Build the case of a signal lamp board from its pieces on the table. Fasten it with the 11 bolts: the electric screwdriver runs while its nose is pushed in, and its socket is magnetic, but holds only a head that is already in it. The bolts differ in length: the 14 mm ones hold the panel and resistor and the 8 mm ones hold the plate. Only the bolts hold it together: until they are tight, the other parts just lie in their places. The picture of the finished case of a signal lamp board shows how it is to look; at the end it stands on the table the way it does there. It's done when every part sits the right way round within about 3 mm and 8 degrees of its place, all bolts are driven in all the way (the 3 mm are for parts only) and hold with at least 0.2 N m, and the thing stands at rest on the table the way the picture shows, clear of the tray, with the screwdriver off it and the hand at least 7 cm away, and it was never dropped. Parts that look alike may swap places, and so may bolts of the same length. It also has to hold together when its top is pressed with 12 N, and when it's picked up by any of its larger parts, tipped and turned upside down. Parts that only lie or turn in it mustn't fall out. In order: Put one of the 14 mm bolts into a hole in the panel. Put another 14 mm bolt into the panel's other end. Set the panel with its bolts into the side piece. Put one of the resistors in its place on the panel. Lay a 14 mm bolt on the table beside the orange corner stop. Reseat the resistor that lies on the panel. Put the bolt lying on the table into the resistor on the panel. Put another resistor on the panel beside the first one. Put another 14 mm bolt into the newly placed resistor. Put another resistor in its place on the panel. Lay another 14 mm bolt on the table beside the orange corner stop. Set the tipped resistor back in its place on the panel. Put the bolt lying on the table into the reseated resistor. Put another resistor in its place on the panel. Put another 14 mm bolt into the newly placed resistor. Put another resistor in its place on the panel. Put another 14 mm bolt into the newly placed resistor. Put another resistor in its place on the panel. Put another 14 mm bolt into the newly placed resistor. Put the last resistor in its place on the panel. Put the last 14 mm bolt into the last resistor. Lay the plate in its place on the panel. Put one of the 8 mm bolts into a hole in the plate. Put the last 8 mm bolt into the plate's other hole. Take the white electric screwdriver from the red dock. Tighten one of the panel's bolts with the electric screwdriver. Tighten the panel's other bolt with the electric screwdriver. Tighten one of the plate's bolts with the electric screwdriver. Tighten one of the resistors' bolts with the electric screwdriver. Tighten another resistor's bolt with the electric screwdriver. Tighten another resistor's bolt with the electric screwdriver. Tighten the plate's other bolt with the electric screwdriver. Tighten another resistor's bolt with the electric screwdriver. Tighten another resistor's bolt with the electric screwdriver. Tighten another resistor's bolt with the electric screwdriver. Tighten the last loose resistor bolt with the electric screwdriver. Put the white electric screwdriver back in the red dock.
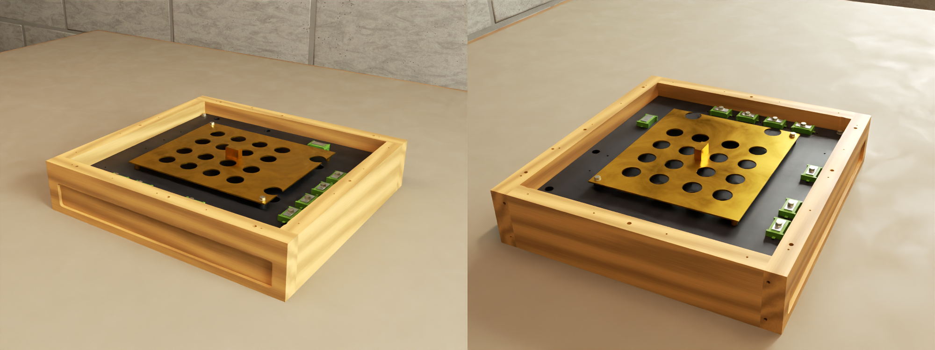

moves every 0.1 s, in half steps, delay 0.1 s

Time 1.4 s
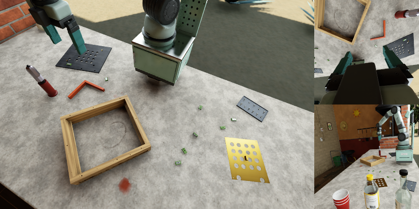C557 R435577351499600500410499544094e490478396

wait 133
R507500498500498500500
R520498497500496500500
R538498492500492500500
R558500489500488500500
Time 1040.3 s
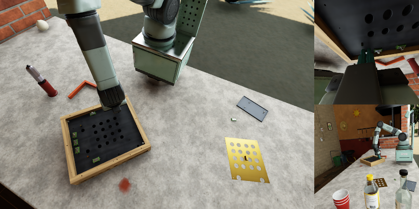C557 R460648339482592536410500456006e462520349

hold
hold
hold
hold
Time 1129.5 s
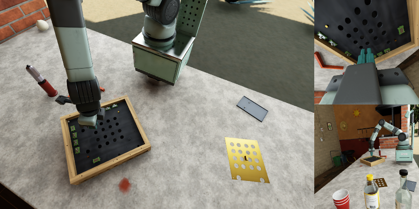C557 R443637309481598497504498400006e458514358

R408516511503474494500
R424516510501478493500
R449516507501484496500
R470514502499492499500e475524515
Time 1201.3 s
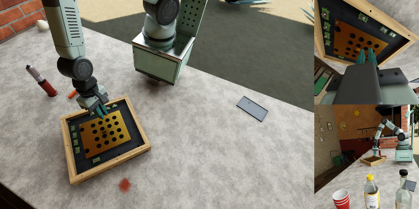C557 R456636320515597482540510591012e451509371

R592494511490440502500
R595496511490438502500
R595498511489440503500
R592498511489442503500
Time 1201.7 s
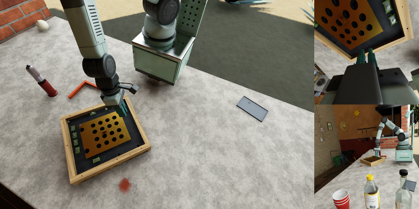C557 R477635322521596483495518598012e456506369

R592496511489440500500
R594498513489440500500
R594500515487440502500
R595498517487440502500
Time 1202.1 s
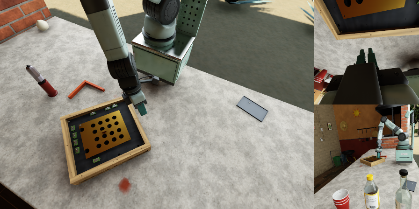C557 R497634325527595485453527584012e462505364

R595498517489440500503
R594500515487440499500
R594502515487440499500
R592502517487442499496
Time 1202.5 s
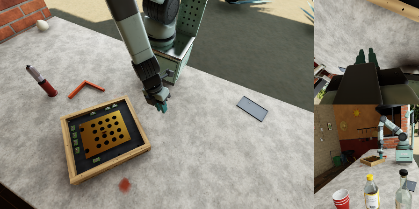C557 R518634328532594489420533551015e473504356

R595502517486440497500
R596502518486440497500
R594502518484442496500
R594502521484440496500
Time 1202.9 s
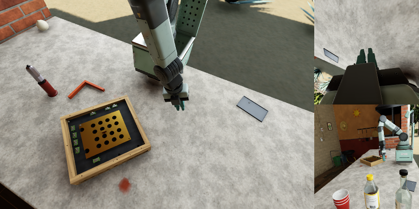C557 R539635332537593495407537507011e486505348

R594502521484440496500
R597502521484442496500
R595504522486442495500
R595504522484440493500
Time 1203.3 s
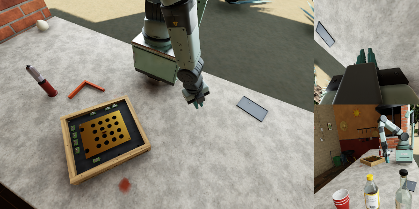C557 R561635337540591502416538461011e502507343

R595504522484442493500
R597506524483440492500
R592506522484442490500e528546468
R594508524484442490500
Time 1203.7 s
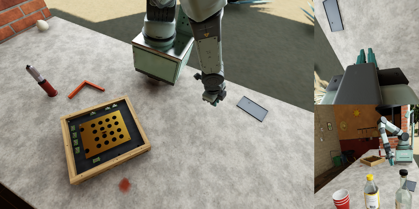C557 R581636342543590510445534424011e514512338

R594508524484442490500
R595508528486440489500
R592508528486442489500
R595510528484444488500
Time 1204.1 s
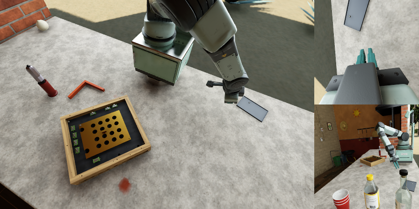C557 R602638348543588519487527405011e518528330

R597514529486444486500
R592516531487442485500e549594484
R592518531487442485500
R592520531486444483500
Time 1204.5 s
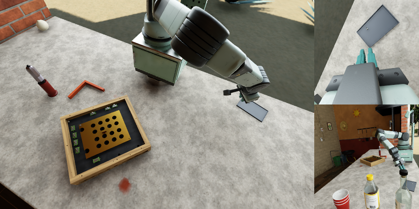C557 R623641354542586528532515406011e528547325

R587526531487448485500
R574534527490456487500
R557534522491466489500
R536528515494478492500
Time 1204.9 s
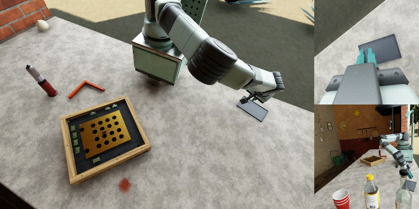C557 R641648361538585536565503424011e543565327

R519518507497490494500
R509510503499496499500
R506504500499498499500
hold
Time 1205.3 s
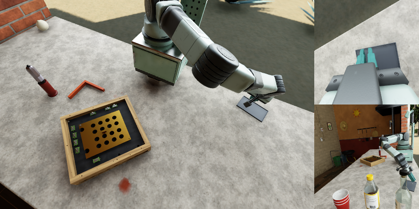C557 R645651362538585537571500429011e548571329

hold
hold
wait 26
R500502500503500497500
R500504500507500493500e479532493
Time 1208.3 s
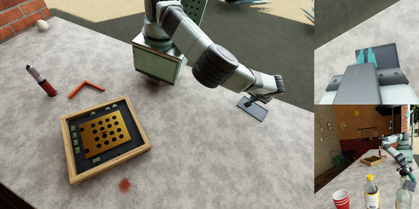C557 R645652362538585537571499429011e548571329

R499506499511502488500
R499506499513502487500
R500506500514500486500
R500506500514500486500
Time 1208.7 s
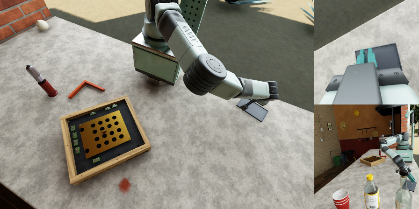C557 R645653362545578543570499429011e543579328

R500508497514502488500
R499506496513502487500
R499506499513500487500
R497506500513500487500
